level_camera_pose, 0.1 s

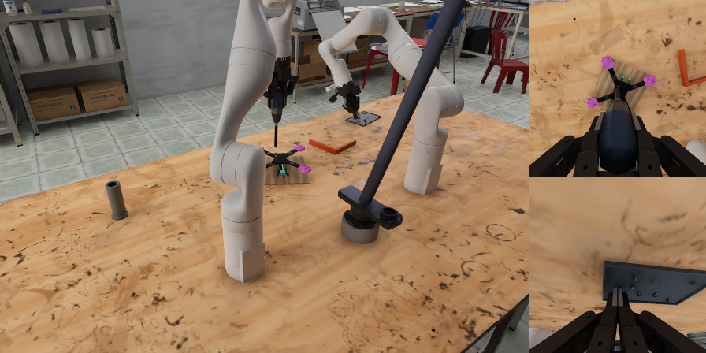R 402 638 1584, 39 87 -31, 61 1 79, 0. L 38 425 1171, -2 100 0, 91 2 42, 34. Camera 1433, 0 52 86, 100 0 0
R600660646539587469561501579000 L510606543498600500591502542034

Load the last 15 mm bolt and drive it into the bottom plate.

R601660645539587469561501579000 L510606543498600500591502542024
